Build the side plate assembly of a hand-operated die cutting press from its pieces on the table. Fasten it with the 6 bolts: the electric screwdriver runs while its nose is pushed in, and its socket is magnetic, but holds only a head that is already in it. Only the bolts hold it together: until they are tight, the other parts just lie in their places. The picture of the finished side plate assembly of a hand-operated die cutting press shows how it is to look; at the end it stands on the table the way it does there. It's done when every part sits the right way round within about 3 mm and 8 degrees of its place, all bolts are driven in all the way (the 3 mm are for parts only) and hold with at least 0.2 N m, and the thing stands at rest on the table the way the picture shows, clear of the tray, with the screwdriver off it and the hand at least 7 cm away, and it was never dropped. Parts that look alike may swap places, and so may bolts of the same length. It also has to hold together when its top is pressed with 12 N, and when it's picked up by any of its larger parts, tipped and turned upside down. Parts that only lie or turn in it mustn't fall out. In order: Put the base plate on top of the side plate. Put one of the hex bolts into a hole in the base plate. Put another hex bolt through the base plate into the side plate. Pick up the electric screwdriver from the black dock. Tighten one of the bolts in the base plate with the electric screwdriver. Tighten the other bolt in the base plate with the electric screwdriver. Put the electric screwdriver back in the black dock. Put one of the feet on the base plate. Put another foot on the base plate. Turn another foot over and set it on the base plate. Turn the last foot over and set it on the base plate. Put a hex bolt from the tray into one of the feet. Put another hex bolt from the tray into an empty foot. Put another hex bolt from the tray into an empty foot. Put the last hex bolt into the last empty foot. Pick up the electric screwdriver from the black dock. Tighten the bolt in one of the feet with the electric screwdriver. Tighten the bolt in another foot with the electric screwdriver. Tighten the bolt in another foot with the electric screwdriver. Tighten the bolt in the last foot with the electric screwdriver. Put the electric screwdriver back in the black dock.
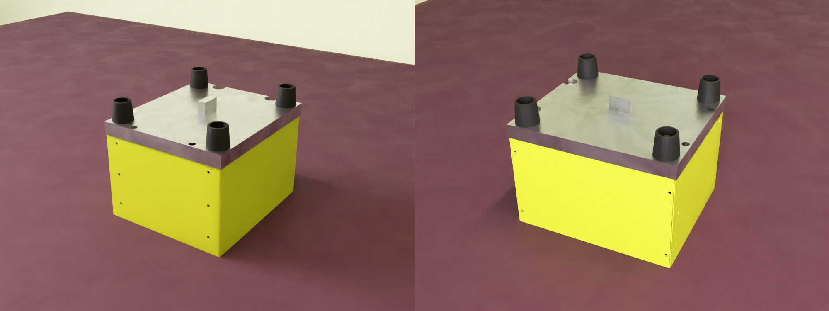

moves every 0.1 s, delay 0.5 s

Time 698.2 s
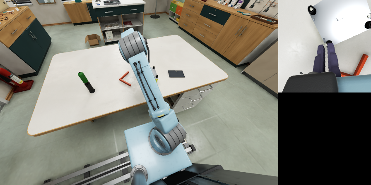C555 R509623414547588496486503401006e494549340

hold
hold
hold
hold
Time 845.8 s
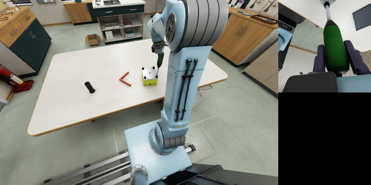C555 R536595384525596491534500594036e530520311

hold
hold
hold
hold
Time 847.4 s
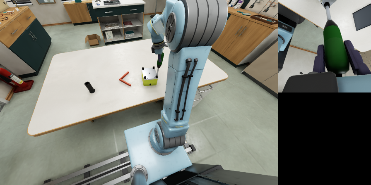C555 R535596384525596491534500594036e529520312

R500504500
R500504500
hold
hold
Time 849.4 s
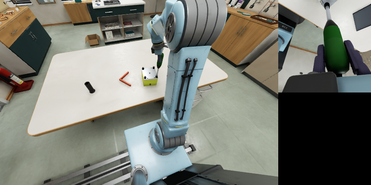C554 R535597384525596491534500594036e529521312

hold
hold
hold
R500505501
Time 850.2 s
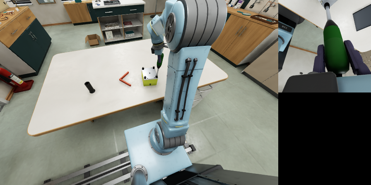C554 R535597384525596491534500594036e529521312

hold
R500505500
hold
hold
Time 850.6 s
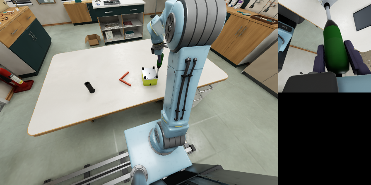C554 R535597384525596491534500594036e529521312

hold
hold
hold
hold
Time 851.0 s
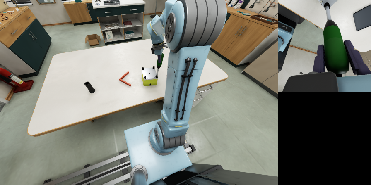C554 R535597384525596491534500594036e529521312

hold
hold
hold
R500505501
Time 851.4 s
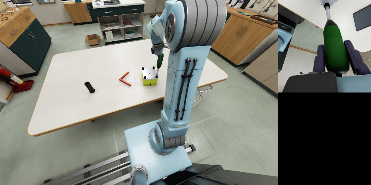C554 R535597384525596491534500594036e529521312

hold
hold
hold
hold
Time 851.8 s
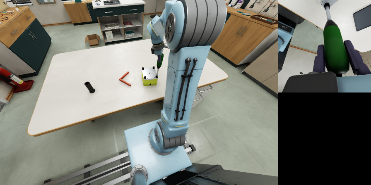C554 R535598384525596491534500594036e529521312

hold
hold
hold
R500505500
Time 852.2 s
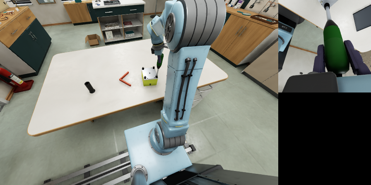C554 R535598384525596491534500594036e529521312

hold
hold
hold
hold
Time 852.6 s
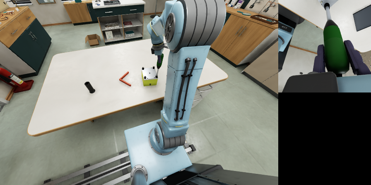C554 R535598384525596491534500594036e529521312

hold
hold
hold
hold
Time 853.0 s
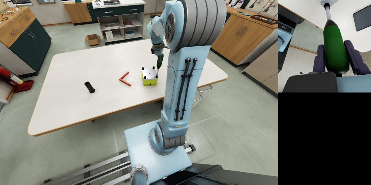C554 R535598384525596491534500594036e529521312

hold
hold
hold
hold
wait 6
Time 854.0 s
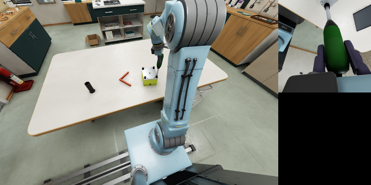C554 R535598384525596491534500594036e529521312

hold
hold
hold
hold
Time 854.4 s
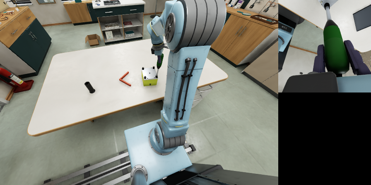C554 R535598384525596491534500594036e529521312

hold
hold
hold
hold
hold
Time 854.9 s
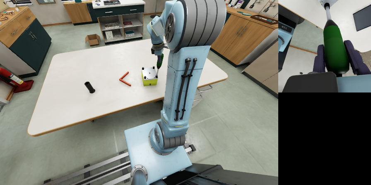C554 R535598384525596491534500594036e529521312

hold
hold
hold
hold
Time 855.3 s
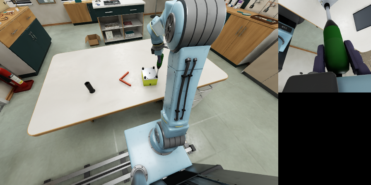C554 R535598384525596491534500594036e529521312

hold
hold
hold
hold
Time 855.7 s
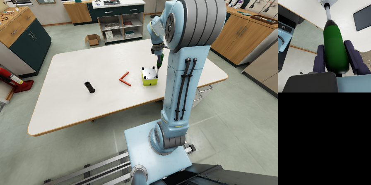C554 R535598384525596491534500594036e529521312

hold
hold
hold
hold
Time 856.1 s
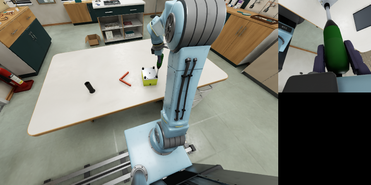C554 R535598384525596491534500594036e529521312

hold
hold
hold
hold
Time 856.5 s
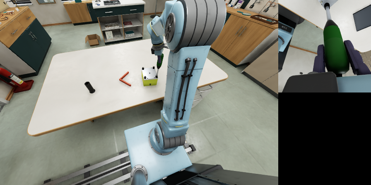C554 R535598384525596491534500594036e529521312

hold
hold
hold
hold
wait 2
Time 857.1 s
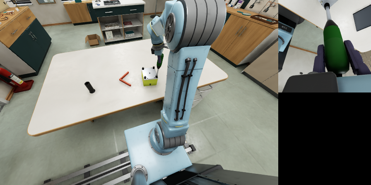C554 R535598384525596491534500594036e529521312

hold
hold
hold
hold
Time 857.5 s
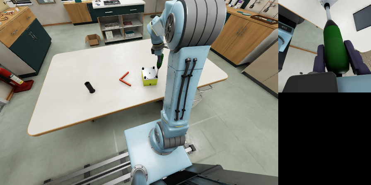C554 R535598384525596491534500594036e529521312

hold
hold
hold
hold
hold
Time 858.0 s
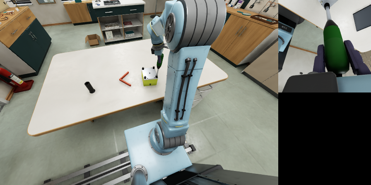C554 R535598384525596491534500594036e529521312

hold
hold
hold
hold
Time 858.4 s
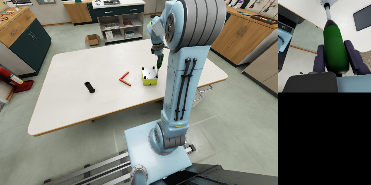C554 R535598384525596491534500594036e529521312

hold
R500502500
R501497500
R501492500
